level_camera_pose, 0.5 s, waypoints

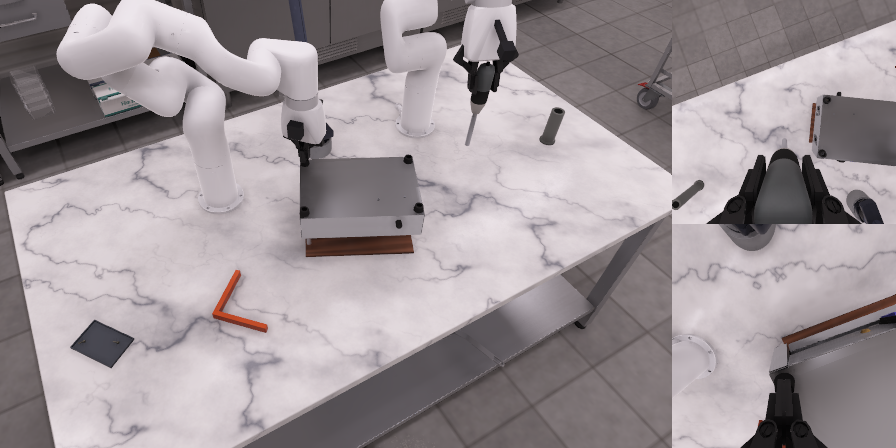R -79 851 991, -1 100 0, 94 1 -33, 0. L 312 623 956, 5 96 -28, -99 1 -15, 36. Camera 1049, 0 75 66, 100 0 0
R480713498499600500594501467000 L578656489505596472401501485036

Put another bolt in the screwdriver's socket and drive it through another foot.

R480713498499600500594501466033 L578655489505596472401501485026
